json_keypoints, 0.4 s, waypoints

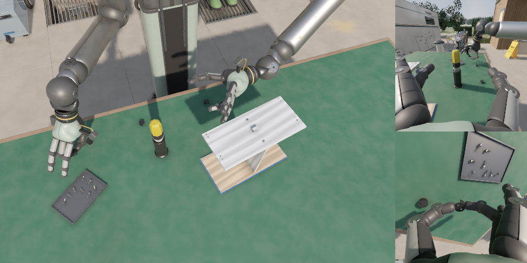R 389 -465 821, 29 -23 -93, 73 -57 37, 15, tips 0 -20 129, 23 82 143, 0 13 131, -23 82 143. L 394 -38 962, 15 -99 2, -98 -15 -11, 106, tips 0 63 146, 23 -101 131, 0 -60 147, -23 -102 129. Base. Camera 863 -233 1634, -46 18 -87, 33 94 2
{"right": {"points": [353.7, -436.8, 932.0, 375.8, -454.7, 814.2, 401.4, -474.7, 827.2], "thumb": [0.0, -19.8, 128.6], "index": [23.0, 81.7, 143.4], "middle": [0.0, 13.0, 130.6], "ring": [-23.0, 81.8, 143.2]}, "left": {"points": [376.4, 80.8, 960.1, 332.5, -47.3, 955.3, 456.0, -28.5, 968.5], "thumb": [0.0, 63.1, 145.6], "index": [23.0, -100.9, 130.8], "middle": [0.0, -60.2, 146.8], "ring": [-23.0, -102.4, 129.1]}, "base": [0.0, 0.0, 0.000]}

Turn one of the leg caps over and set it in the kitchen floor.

{"right": {"points": [330.7, -344.6, 958.4, 402.1, -334.7, 862.0, 414.6, -347.1, 872.0], "thumb": [0.0, -17.0, 127.2], "middle": [0.0, 7.6, 128.2], "ring": [-23.0, 82.3, 142.4]}, "left": {"points": [405.8, 105.3, 1017.0, 345.5, -8.5, 999.9, 437.3, -19.0, 1037.8], "thumb": [0.0, 53.0, 144.7], "index": [23.0, -102.8, 129.6], "middle": [0.0, -42.0, 143.8], "ring": [-23.0, -102.3, 129.3]}, "base": [-0.1, -0.2, 0.000]}
